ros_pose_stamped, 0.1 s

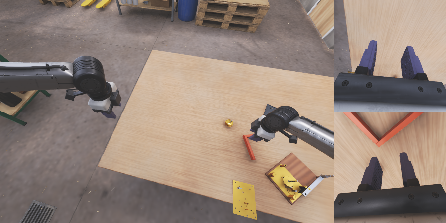R 506 -379 111, -2 -1 -100, -96 27 1, 34. L 450 250 293, 0 0 -100, 100 0 0, 45. Base. Head 8 60. Camera 226 10 717, 50 7 -87, 14 -99 0
right_pose: {position: {x: 0.5063, y: -0.3792, z: 0.1112}, orientation: {x: 0.605, y: -0.796, z: -0.002, w: 0.009}}
right_gripper: {position: 0.0345}
left_pose: {position: {x: 0.4497, y: 0.2500, z: 0.2929}, orientation: {x: -0.707, y: -0.707, z: 0.000, w: 0.001}}
left_gripper: {position: 0.0455}
base: {forward: 0.0000, left: 0.0000, turn_left: 0.000}
head: {pan: 0.145, tilt: 1.045}

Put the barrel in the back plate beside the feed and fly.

right_pose: {position: {x: 0.5455, y: -0.3477, z: 0.1121}, orientation: {x: 0.642, y: -0.766, z: -0.002, w: 0.004}}
left_pose: {position: {x: 0.4495, y: 0.2500, z: 0.2935}, orientation: {x: -0.707, y: -0.707, z: 0.001, w: 0.001}}
